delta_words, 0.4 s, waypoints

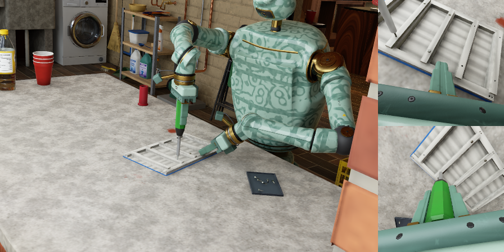R 18 496 1443, 1 100 1, -34 -1 94, 31. L 105 630 1507, -70 64 32, 42 0 91, 0. Base. Camera 1415, 3 34 94, 100 -9 0

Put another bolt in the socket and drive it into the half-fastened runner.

R down 7 tipaway 0 close 10 L down 2 tipaway 0 B500499500
